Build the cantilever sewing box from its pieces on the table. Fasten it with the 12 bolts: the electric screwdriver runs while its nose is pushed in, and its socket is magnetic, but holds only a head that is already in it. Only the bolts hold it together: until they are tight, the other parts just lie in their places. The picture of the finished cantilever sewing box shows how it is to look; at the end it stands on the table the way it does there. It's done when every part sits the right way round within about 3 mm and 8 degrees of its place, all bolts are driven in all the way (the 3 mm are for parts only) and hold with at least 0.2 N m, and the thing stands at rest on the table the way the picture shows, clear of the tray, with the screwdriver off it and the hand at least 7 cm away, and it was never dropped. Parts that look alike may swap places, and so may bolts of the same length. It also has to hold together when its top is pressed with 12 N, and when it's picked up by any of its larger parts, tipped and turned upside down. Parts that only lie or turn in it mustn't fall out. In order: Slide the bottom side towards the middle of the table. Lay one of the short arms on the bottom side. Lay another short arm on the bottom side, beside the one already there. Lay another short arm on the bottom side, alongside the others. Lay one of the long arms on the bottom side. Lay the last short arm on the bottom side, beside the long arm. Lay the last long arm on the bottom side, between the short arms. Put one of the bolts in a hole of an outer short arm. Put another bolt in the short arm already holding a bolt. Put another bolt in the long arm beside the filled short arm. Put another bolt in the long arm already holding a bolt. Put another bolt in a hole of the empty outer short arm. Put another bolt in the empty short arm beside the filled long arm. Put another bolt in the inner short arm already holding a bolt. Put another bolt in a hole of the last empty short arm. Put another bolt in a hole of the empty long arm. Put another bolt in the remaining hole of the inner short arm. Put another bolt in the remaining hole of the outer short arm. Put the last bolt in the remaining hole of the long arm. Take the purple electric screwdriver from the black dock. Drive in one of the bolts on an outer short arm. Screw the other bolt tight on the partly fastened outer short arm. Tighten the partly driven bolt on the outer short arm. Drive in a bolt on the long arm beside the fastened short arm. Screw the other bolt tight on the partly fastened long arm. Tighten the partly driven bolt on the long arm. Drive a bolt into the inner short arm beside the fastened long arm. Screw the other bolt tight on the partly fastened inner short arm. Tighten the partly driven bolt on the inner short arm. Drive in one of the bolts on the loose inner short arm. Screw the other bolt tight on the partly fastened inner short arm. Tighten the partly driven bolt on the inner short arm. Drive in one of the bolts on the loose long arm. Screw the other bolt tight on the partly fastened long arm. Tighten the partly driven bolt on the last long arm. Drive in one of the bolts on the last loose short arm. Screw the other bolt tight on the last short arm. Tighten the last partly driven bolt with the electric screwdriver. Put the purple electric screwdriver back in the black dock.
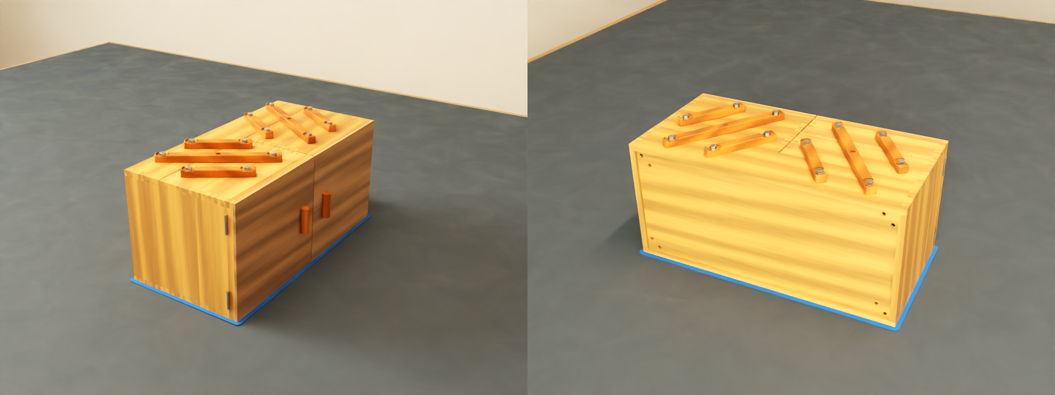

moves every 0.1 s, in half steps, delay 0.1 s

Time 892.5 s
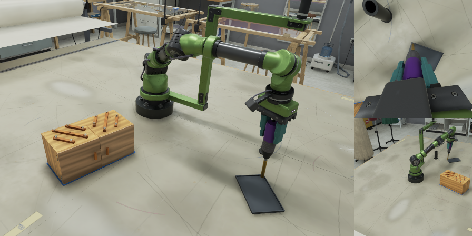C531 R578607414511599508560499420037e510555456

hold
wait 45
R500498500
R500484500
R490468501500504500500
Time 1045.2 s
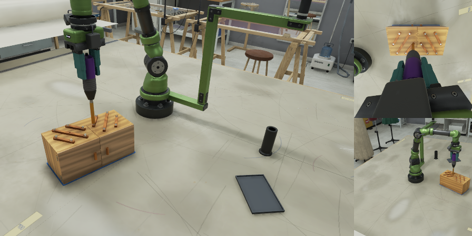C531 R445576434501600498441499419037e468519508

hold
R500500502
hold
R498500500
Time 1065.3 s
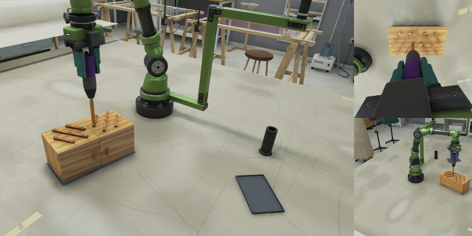C531 R445575434501600498441499419037e469518509

R500498500
hold
hold
hold
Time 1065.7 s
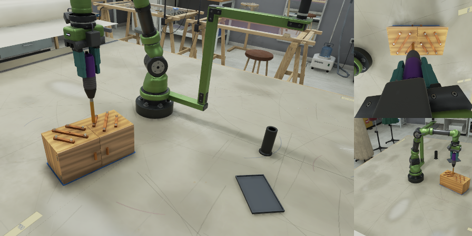C531 R445575434501600498441499419037e469518509

hold
hold
R500500500
R498500500
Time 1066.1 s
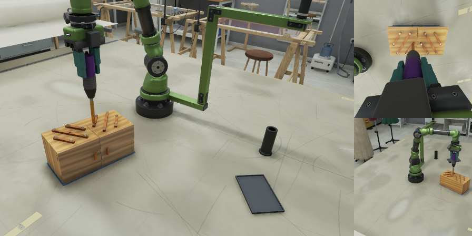C531 R445575434501600498441499419037e469518509

hold
R498500500
hold
R500500500
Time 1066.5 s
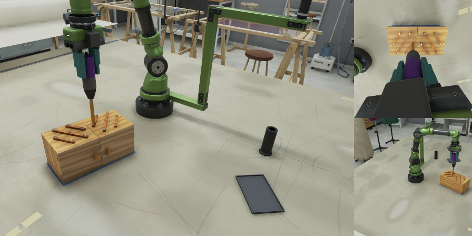C531 R444575434502600498441499419037e469519509

R500500500
Re490502503
R500500500
hold
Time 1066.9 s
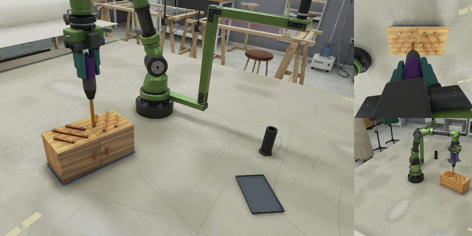C531 R444576434501600498441499419037e468519509

hold
hold
R500502500
hold
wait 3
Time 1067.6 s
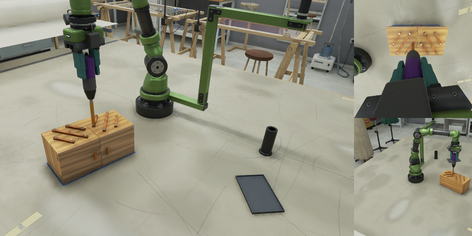C531 R444576434501600498441499419037e467519509

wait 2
R500500500
hold
R502500500
hold
R504500500
hold
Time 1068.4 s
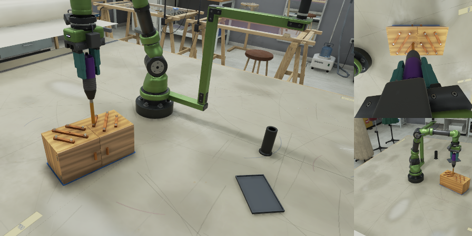C531 R445576434501600498441499419037e468519509

hold
hold
hold
R498500500
hold
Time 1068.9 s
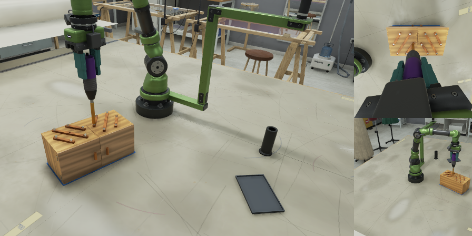C531 R445576434501600498441499419037e468519509

hold
hold
hold
hold
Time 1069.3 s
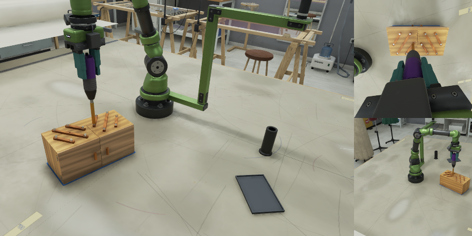C531 R445576434502600498441499419037e468519509

hold
R500502500
R500504500
R498506500
R498506500
R498508500
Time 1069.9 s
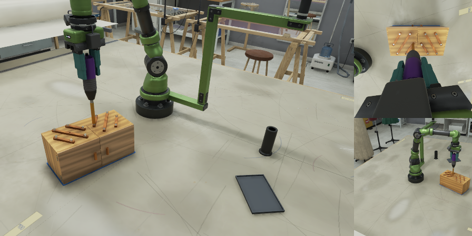C531 R445576434502600498441499419037e468519509

R498508500
R500508500
hold
hold
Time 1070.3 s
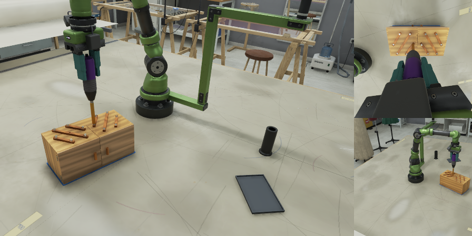C531 R445577434502600498441499419037e467519509

R500506500
hold
hold
hold
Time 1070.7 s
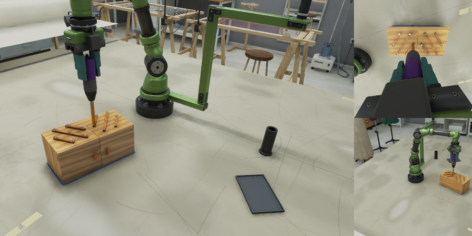C531 R445577434502600498441499419037e468519509

R500502502
R500498502
R498498502
R498498500
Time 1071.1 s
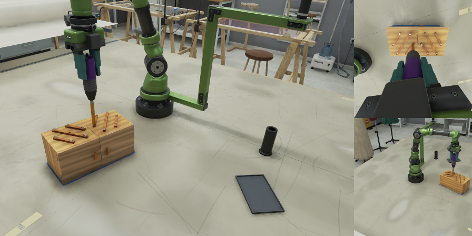C531 R445576434502600498441499419037e468519509

hold
R500500500
hold
hold
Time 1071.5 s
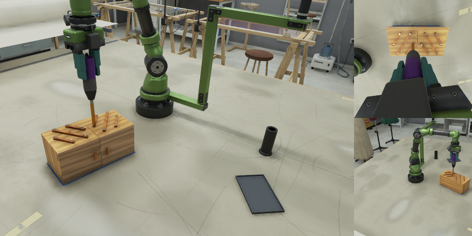C531 R445576434502600498441499419037e468519509

hold
hold
hold
hold
R500498500
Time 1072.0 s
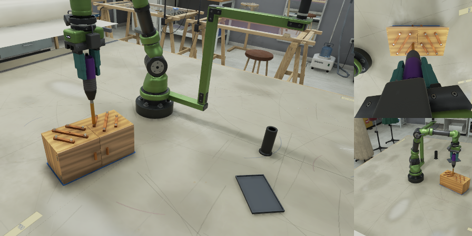C531 R445576434502600498441499419037e468519509

R500488500
R500478502502502500500
R501478512500516500500
R499486520500530500500
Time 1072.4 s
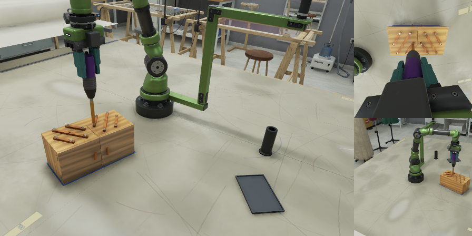C531 R445574434502600498441500420037e468519509

R496494532500538500500
R494498540500538500500
R498498538500530500500
R501498528502520500500
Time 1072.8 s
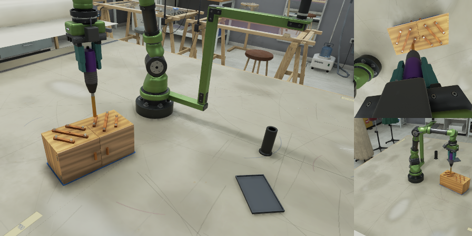C531 R444573441501600497423499437037e476517512

R501498516
R500498506500502500500
hold
hold
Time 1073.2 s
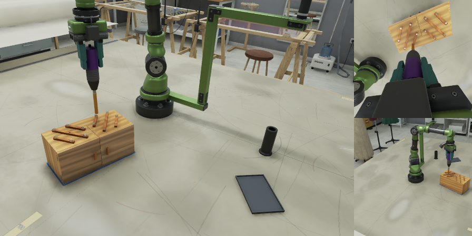C531 R444573444501600498417500444037e481516514

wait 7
R498498502
R491500510
R487502515
R491502510
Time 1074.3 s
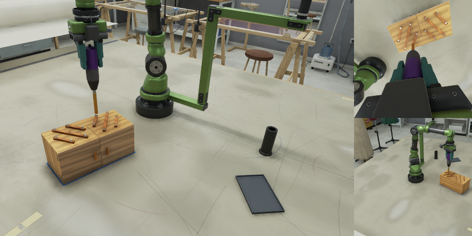C531 R443573445501600498417500444037e482516514

R496502504
R498502500
R500502500
R502502500
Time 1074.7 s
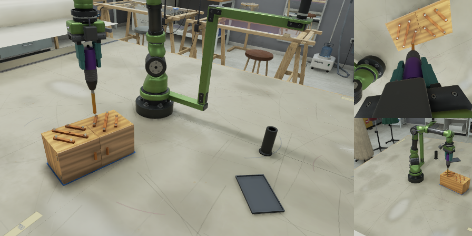C531 R442574447501600498417500444037e482516514

R502502498
R500502498
hold
R500500500
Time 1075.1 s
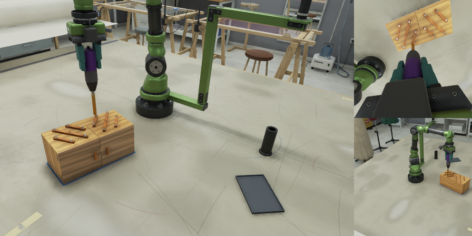C531 R442575446501600498417500444037e482516514

R500500500500498500500
R500500502500484500500
R500500502500470500500
R500498502500462500500
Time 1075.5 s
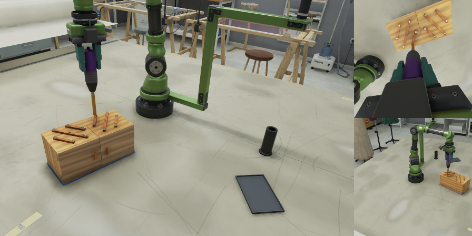C531 R442576447501600498420499440037e482516514

R500498502500460500500
R500498500502462500500
R500498500502462500500
R500498500500460500500
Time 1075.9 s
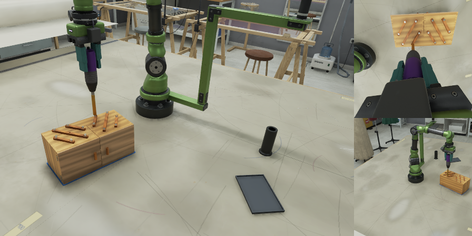C531 R442576447502600498440499420037e482516514

R500498502500464500500
R500498500500470500500
R500498500500482500500
R500498500500508500500
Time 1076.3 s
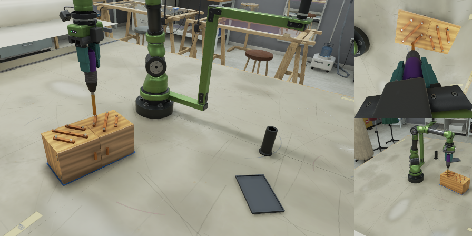C531 R442576447502600499463500407037e481516514

R500498500500530500500
R500498500500538500500
R500498500500538500500
R500498500500538500500
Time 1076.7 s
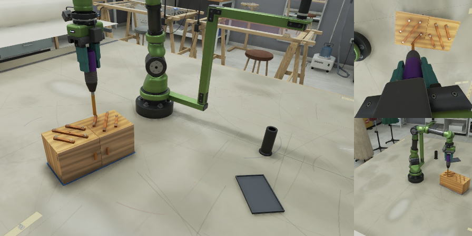C531 R442576447502600498450500414037e482516514

R500498500500540500500
R500498500500540500500
R500498498500538500500
R500498498500534500500
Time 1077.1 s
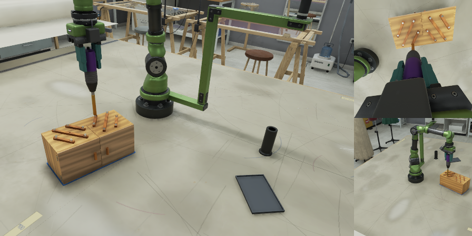C531 R442576447502600498427500432037e482516514

R502496498500528500500
R502496500500512500500
R502498500500496500500
hold
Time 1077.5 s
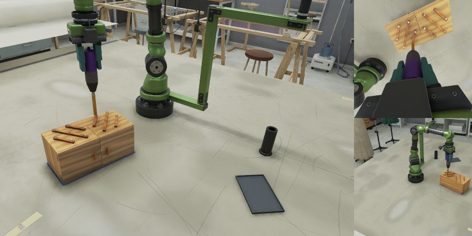C531 R442575446501600498415500447037e482516514

hold
hold
hold
hold
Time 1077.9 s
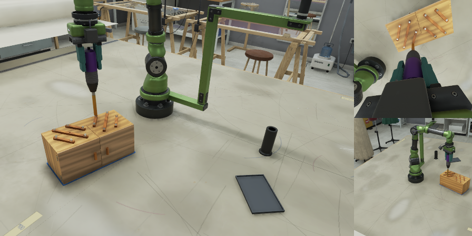C531 R442576446501600498417500445037e482516514

hold
hold
hold
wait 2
R500500500
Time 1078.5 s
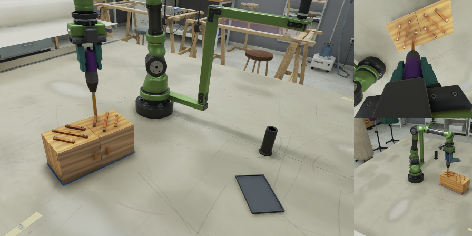C531 R442576446501600498417500445037e482516514

hold
R500498500500498502500
hold
R500498500500500502500
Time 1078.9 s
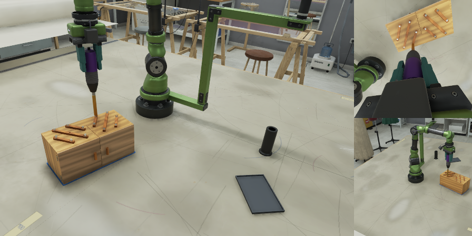C531 R443576446501600498417500444037e482516514

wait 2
R500502500
R500504500
R498506500
R498506500
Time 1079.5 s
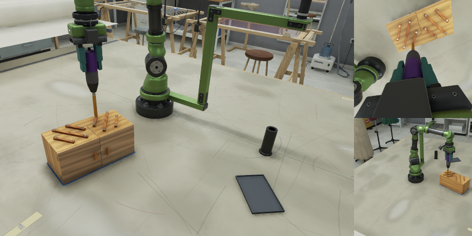C531 R443576446501600498417500444037e482516514

R498506500
hold
R498506500
R498506500
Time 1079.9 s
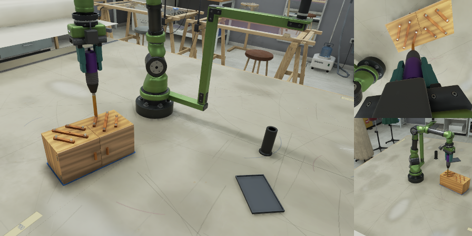C531 R443576446501600498417500444037e482516514

R498508500
hold
hold
hold
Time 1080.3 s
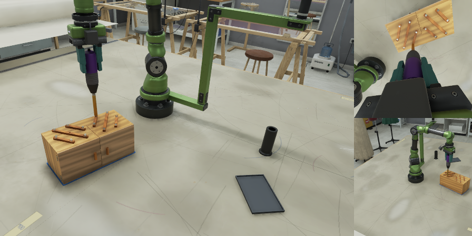C531 R443577446502600498417500444037e482516514

R498508500
hold
R500508500
hold
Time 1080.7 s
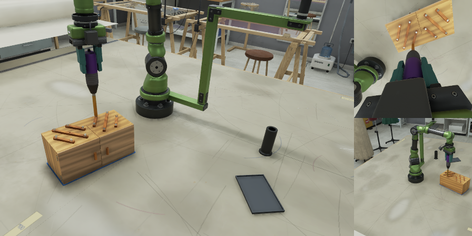C531 R443577446502600498417500444037e482516514

hold
hold
R500508500
hold
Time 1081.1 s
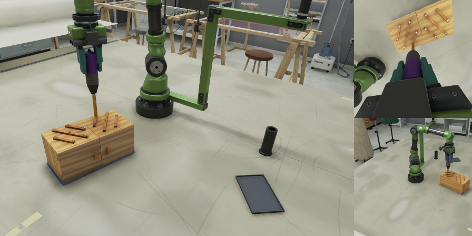C531 R443577446501600498417500444037e482516514

hold
R498508500
hold
hold
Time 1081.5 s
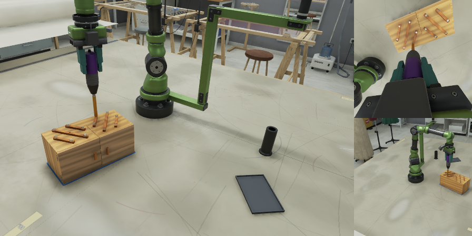C531 R443577446501600498417500444037e482516514

R498508502
hold
hold
R498508500
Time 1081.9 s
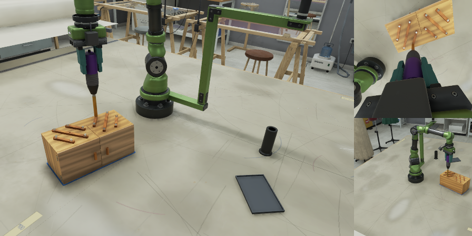C531 R443578446501600498417500444037e482516514

hold
R500508500
hold
R500508500
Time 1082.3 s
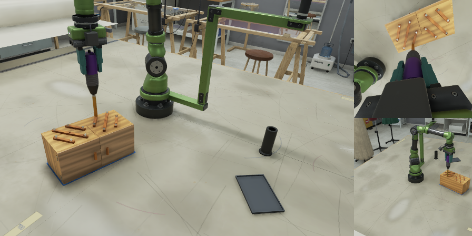C531 R443578446501600498417500444037e482516514

hold
hold
R498508500
hold
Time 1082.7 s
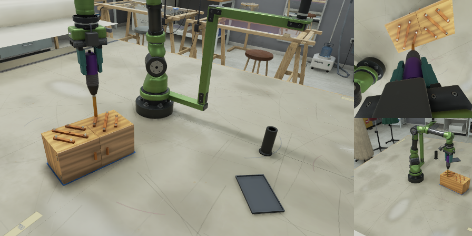C531 R443578446501600498417500444037e482516514

R498510500
hold
R500510502
hold
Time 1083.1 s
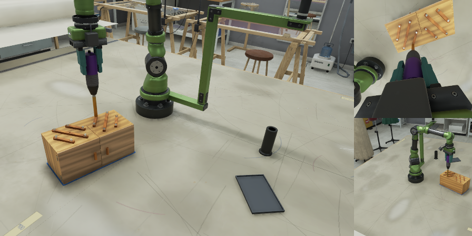C531 R443578446501600498417500443037e482516514

hold
hold
hold
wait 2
R498502500
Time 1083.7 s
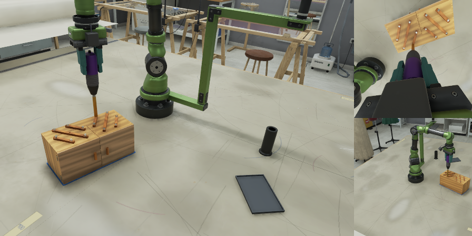C531 R443578446501600498417500444037e482516514

R498490500
R500478498
R500472492
R506474468
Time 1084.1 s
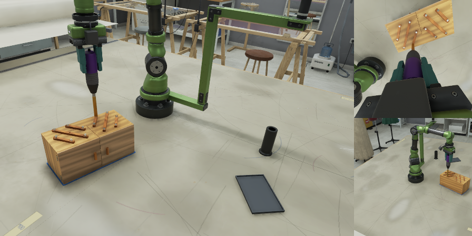C531 R443576446501600498417500444037e482516514

R513486437
R514496429
R513500441
R508500466
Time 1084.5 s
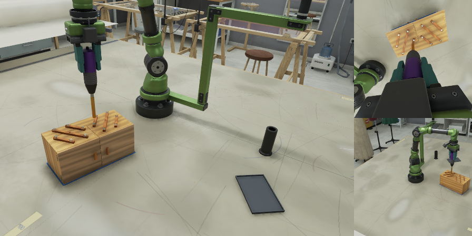C531 R445573436501600498417499444037e472518509

hold
hold
hold
hold
